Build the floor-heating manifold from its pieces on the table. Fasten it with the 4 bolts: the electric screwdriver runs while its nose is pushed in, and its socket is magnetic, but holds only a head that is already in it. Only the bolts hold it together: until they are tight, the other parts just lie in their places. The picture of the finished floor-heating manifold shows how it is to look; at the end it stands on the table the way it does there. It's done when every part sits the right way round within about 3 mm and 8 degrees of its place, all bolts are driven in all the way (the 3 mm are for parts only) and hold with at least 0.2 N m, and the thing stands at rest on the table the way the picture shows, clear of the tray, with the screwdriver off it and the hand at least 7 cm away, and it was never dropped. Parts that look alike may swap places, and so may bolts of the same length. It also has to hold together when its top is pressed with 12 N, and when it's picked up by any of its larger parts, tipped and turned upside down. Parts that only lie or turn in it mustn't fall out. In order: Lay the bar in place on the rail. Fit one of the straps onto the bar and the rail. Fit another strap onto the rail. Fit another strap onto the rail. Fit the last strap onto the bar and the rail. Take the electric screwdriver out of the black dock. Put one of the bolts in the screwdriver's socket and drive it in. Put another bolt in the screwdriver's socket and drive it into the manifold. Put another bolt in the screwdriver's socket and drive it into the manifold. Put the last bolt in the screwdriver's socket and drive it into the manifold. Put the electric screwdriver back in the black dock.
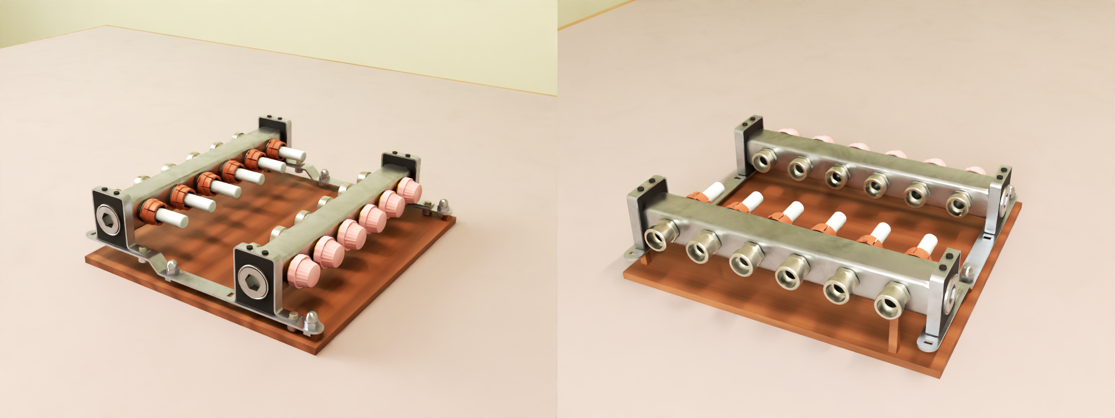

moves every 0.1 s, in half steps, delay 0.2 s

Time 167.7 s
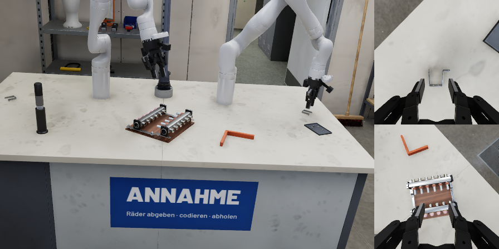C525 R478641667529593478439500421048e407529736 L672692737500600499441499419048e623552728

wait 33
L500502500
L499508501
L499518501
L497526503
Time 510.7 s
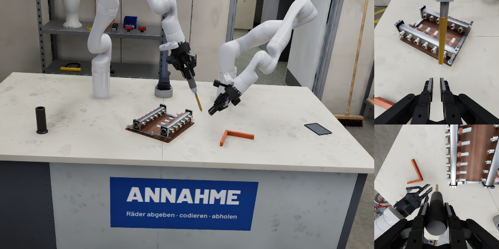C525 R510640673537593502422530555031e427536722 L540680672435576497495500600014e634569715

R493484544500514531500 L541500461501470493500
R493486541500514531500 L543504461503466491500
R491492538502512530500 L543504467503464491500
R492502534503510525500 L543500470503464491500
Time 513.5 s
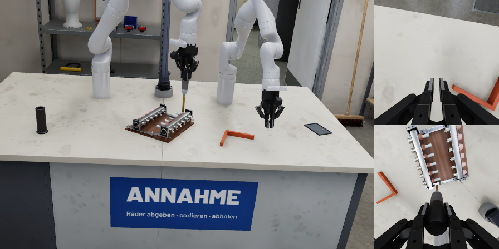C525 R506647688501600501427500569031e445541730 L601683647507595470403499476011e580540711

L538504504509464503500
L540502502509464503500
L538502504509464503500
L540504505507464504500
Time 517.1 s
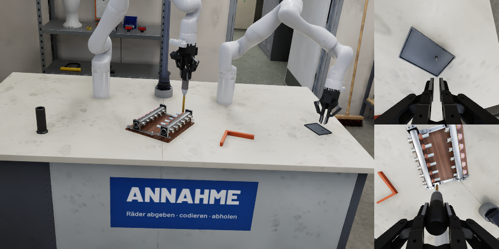C525 R506647688501600501427500569031e445541730 L672688680489598481585500448011e614567695

L503524506499496501500
L503512503
hold
hold
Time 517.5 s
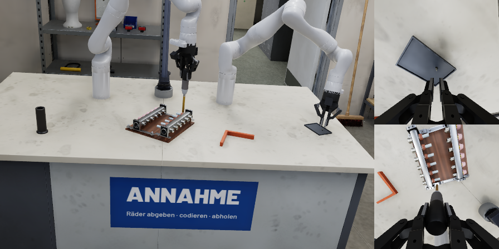C525 R506647688501600501427500569031e445541730 L674692683489597479589500454011e619569696

hold
hold
hold
hold
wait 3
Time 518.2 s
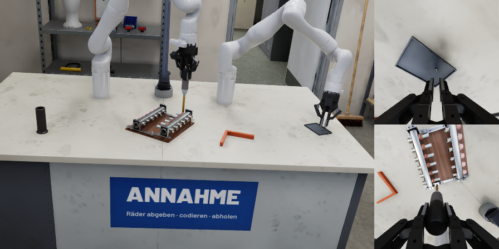C525 R506647688501600501427500569031e445541730 L674693683489597479589500454011e619569696

hold
hold
hold
hold
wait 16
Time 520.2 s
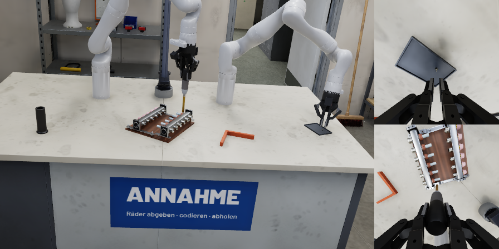C525 R506647688501600501427500569031e445541730 L674693682489597479589500454011e619569696

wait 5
R500500500
R501504501
R501508501
R501512501
R501512501
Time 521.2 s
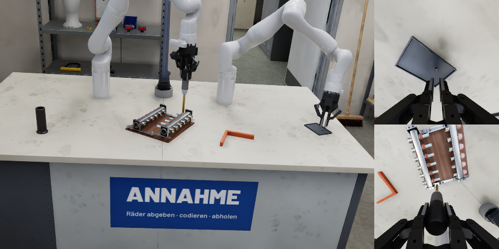C525 R507648688501600501427500569031e445541730 L674693682489597479589500454011e619569696

R500510500
R500506500
R499504499
R499504499
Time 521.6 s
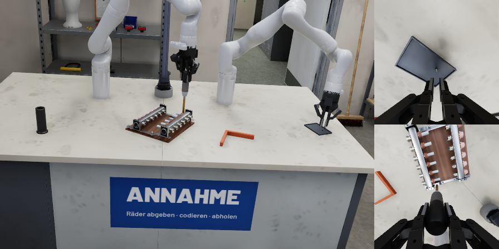C525 R507651688501600501427500569031e446541730 L674693682489597479589500454011e619569696

hold
hold
hold
hold
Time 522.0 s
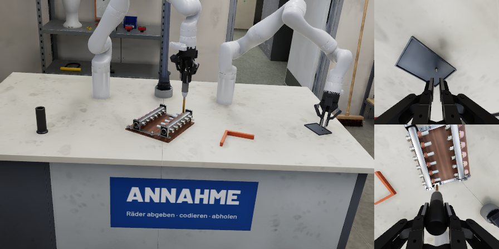C525 R507651688501600501427500569031e446541730 L674693682489597479589500454011e619569696

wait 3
R499504499
R496502499
R494502497
hold
R497500497
R499496499500500503500
hold
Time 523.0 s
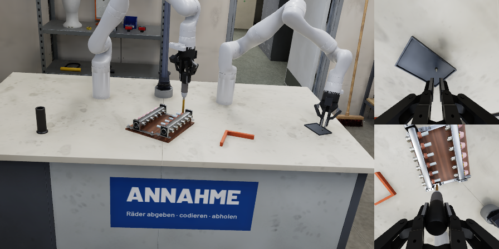C525 R506651688502600501427501569031e445541730 L674693682489597479589500454011e619569696

hold
R501500501
R503500503
hold
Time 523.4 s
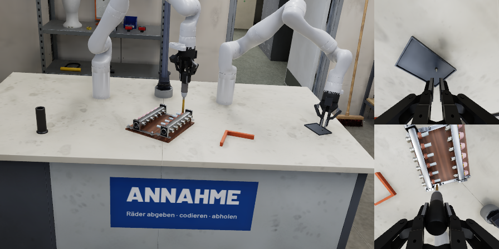C525 R506651687501600501428500569031e445541730 L674693682489597479589500454011e619569696

hold
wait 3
R501498501
R503500503
R504500504
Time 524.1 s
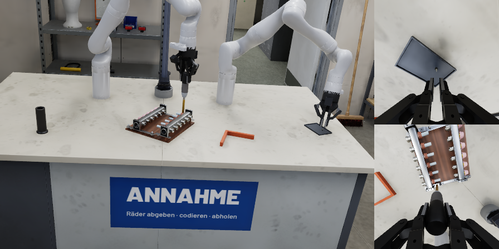C525 R506651688501600501428500569031e446541730 L674693682489597479589500454011e619569696

hold
hold
R500500500
R499502499
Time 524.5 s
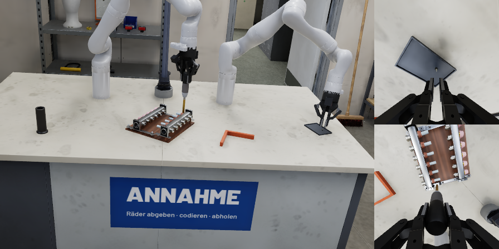C525 R507652688500600501427500569031e447542730 L674693682489597479589500454011e619569696

hold
hold
hold
hold
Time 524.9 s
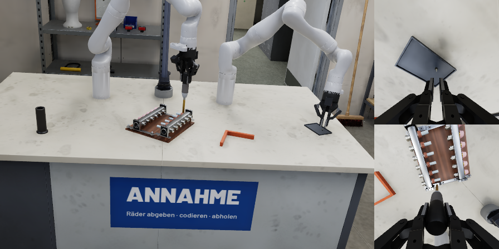C525 R507652688501600501428500569031e447542730 L674693682489597479589500454011e619569696

hold
hold
R499496499
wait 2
R500500500
R501502501
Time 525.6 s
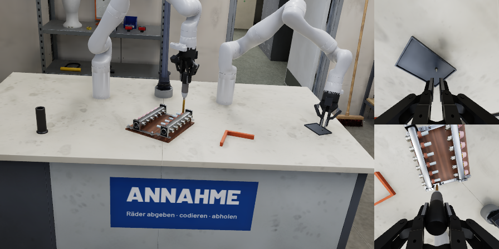C525 R507652688501600501427500569031e446542730 L674693682489597479589500454011e619569696

hold
hold
R499500501
hold
hold
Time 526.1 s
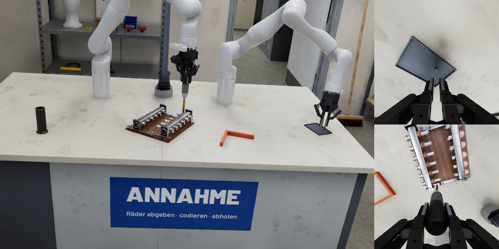C525 R507652688501600501427500569031e447542730 L674693682489597479589500454011e619569696

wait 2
R500502500
R500504500
R500506500
hold
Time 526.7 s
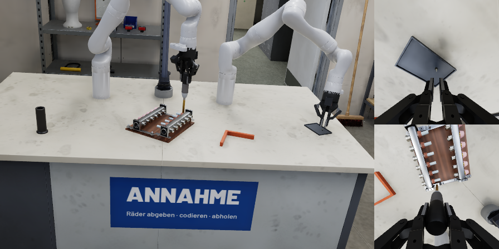C525 R507652688501600500427500569031e446542730 L674693682489597479589500454011e619569696

R500508500
R499510501
R499512501
R499512501
R500512500
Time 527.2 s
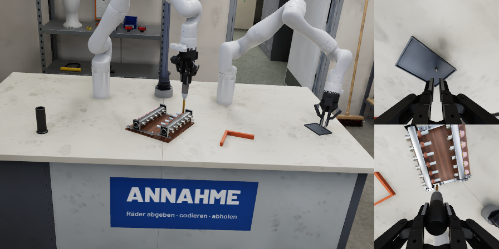C525 R507653688501600501428500569031e447542730 L674693682489597479589500454011e619569696

hold
R499512501
hold
hold
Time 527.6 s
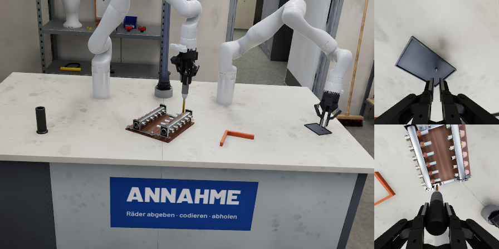C525 R507653688500600501427500569031e447542730 L674693682489597479589500454011e619569696

hold
R499512501
hold
hold
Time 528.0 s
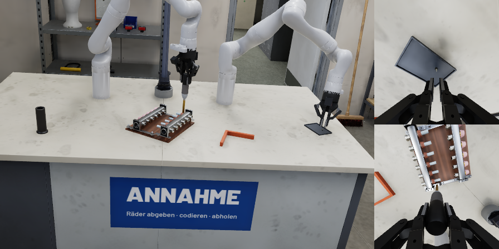C525 R507653688501600500427500569031e447542730 L674693682489597479589500454011e619569696

hold
hold
hold
hold
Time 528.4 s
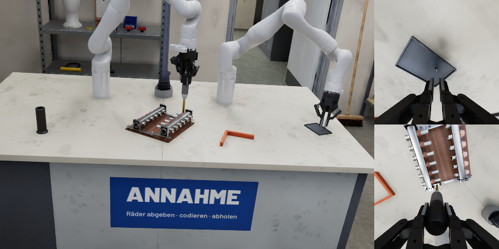C525 R507653688501600500427500569031e447542730 L674693682489597479589500454011e619569696

hold
hold
hold
hold
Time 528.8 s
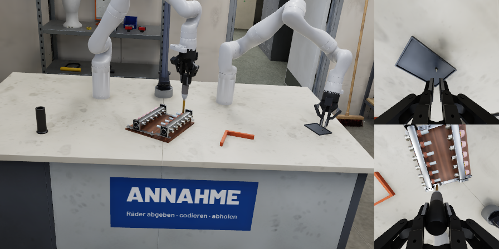C525 R507653688501600500427500569031e447542730 L674693682489597479589500454011e619569696

hold
hold
hold
hold
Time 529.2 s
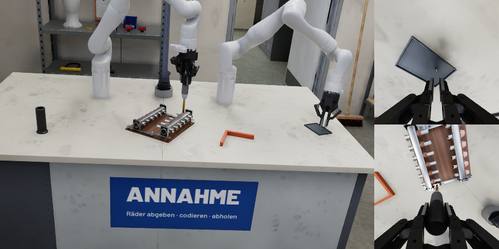C525 R507653688501600500427500569031e447542730 L674693682489597479589500454011e619569696

hold
hold
hold
hold
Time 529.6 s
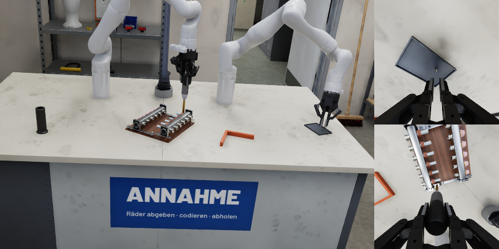C525 R507653688501600500427500569031e447542730 L674693682489597479589500454011e619569696

hold
hold
hold
hold
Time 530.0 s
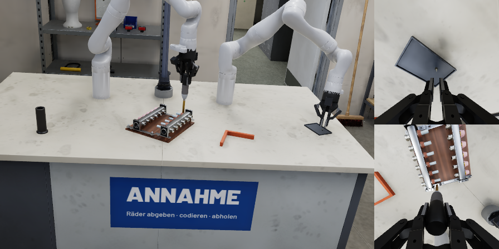C525 R507653688501600500427500569031e447542730 L674693682489597479589500454011e619569696

R499508501
R499504501
R499498501
R499492501
R499484501
R499470501
R499450499
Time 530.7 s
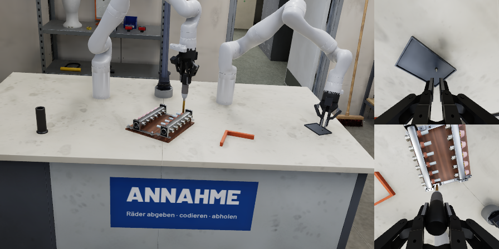C525 R507653688501600500427501569031e446542730 L674693682489597479589500454011e619569696

R501442496500500500500
R503438497
R503442500
R500458500
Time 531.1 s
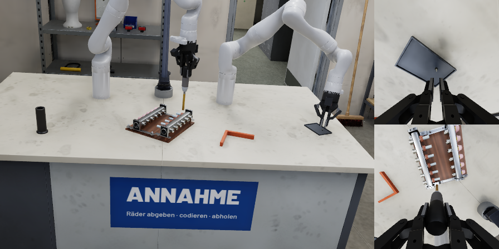C525 R506643688501600500427500569031e444540731 L674693682489597479589500454011e619569696

R500474500
hold
hold
hold
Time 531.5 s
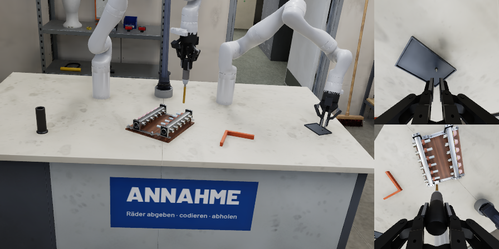C525 R507635688501600500427500569031e442539731 L674693682489597479589500454011e619569696

R500500500499500499500
hold
hold
hold
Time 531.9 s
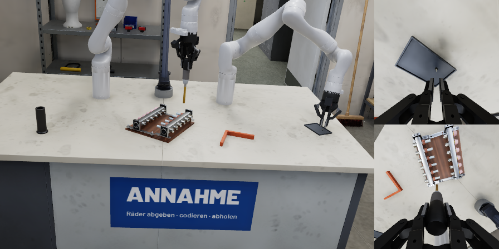C525 R507635688501600500428501569031e442539732 L674693682489597479589500454011e619569696

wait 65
L500502500501500499500
L500504500504498499500
L500508500508498497500
L501514499511496494500
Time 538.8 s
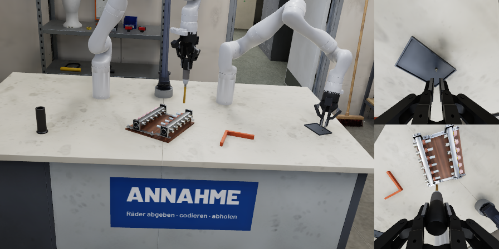C525 R507635688501600500427501569031e442539732 L674693683489597479589500454011e619569696

L501518499513496493500
L500520500510496496500
L500518503506498497500
L501514501
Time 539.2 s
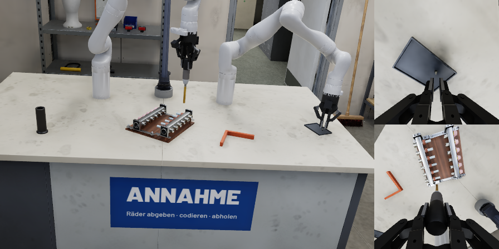C525 R507635688501600500427501569031e442539732 L674695682493599486590500456011e615571692

L499510499
L499506499
L499504501
hold
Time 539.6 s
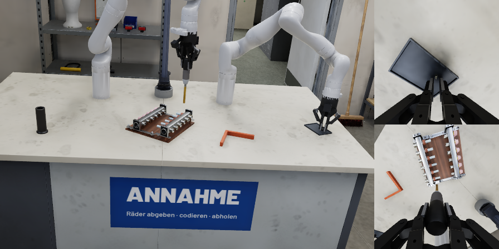C525 R507635688501600500428501569031e442539732 L674699682494599488590500457011e615573690

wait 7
L500500503
L499500504
hold
L501502501
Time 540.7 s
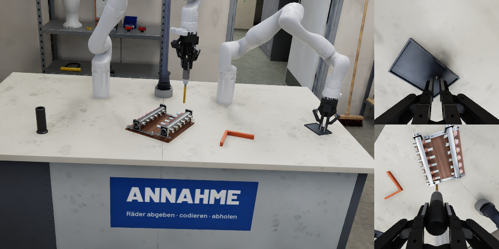C525 R507635688501600500427501569031e442539732 L674699682494599488590500457011e615573690

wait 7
L500500500
L501500499
hold
hold
hold
hold
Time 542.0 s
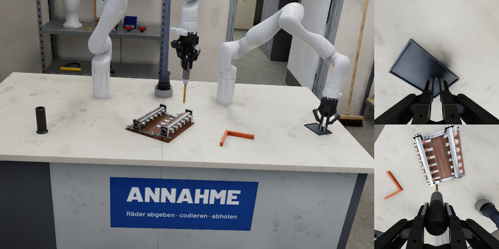C525 R507635688501600500427501569031e442539732 L674699683494599488590500457011e615573690

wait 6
L499500499
hold
hold
hold
L500502500
hold
hold
hold
L500502500500500500494
L500502500500500500494
L500502500500500500494
L500502500500500500495
hold
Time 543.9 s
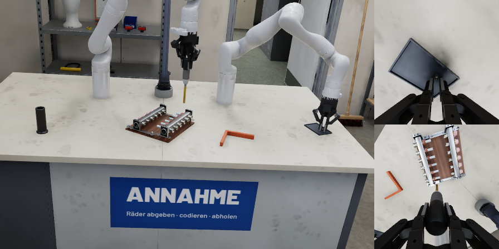C525 R507635688501600500427501569031e442539732 L674699682494599488590500457002e615573690

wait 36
L500500500
R500496497501502499500 L500496500
R499492493503508497500 L501488499e494498497
R498486487507516493500 L501472499
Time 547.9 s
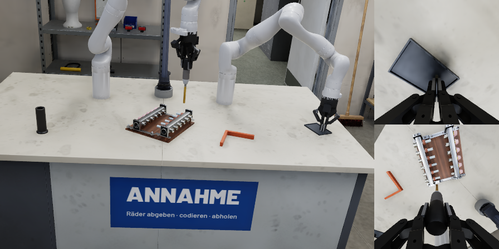C525 R507635688501600500427501569031e442539732 L674699682494599488590500457002e615573690

R500482483508522489500 L499460496500502500500
R498478476510528487500 L490460485501508499500
R498476476511530486500 L483466469504518499500
R500476475510530484500 L474478452506526497500
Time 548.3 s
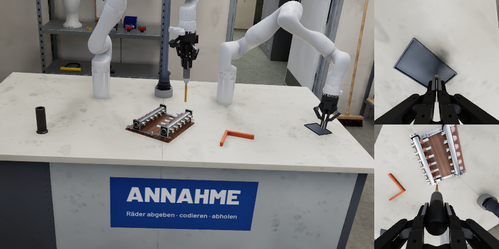C525 R507633686506600503435502576031e440538730 L674694682494599488590500456002e613571690

R500478477508530483500 L470488445506532497500
R500478475508530483500 L464494445506536497500
R500474472507530484500 L463494452506536494500
R500474472505530483500 L461494457506536494500
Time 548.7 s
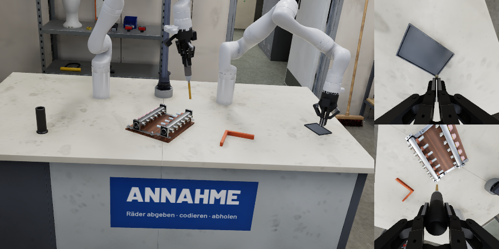C525 R507629681519598508453502588031e435537728 L668689674494600492581500442002e606569687

R501476476505530483500 L460494461506536494500
R500476475504530482500 L461496465506536494500
R501480479503528483500 L461494468504536493500
R503488483503522486500 L461494468504536493500
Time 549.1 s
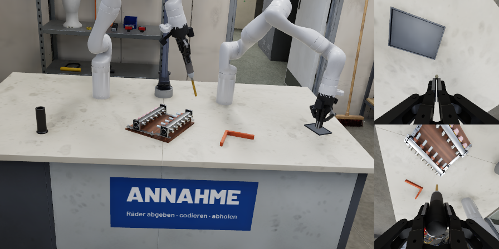C525 R507623674534594506477502597031e429534729 L659687664497600498560500420002e596567683

R504498487501516490500 L461494471504536493500
R503504491500510494500 L462496474503536494500
R503502497 L462496474501536493500e456488496
R503502500 L460496475501536493500
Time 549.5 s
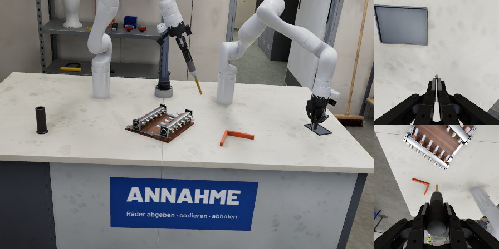C525 R507622671542591502491502600031e426533730 L652686658502600501540500408002e589566682

L460494475503536491500
L463492478501534493500
L460492478501536493500
L462494482500536492500
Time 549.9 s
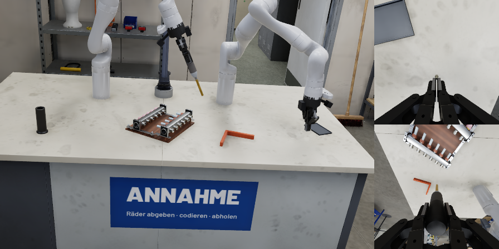C525 R508623671543590501493503600031e426533731 L643685652508600501511500401002e579562683

L462492479500536492500
L463494483499536493500
L460494483499536493500
L462492485497536492500
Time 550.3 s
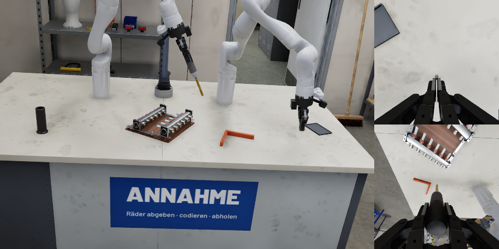C525 R508622671543590501493503600031e426533731 L636684648513599498488500401002e573559685

L459494485499536493500
L460492486497536492500
L460492486497536494500
L459494488496536493500
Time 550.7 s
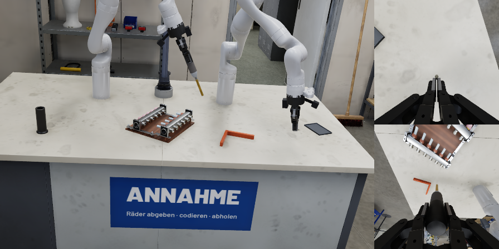C525 R508622671543590501493503600031e426533731 L627683645517598493462500407002e568554689

L459494491494536494500
L455494492494536494500
L457492492494536494500
L457492492496536496500
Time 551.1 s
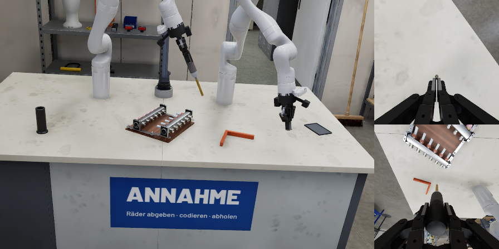C525 R508622671543590501493503600031e426533731 L619681643519597486439500421002e565549695

L459492493496536496500
L459492493493536496500
L456494496493534496500
L459492499493534496500
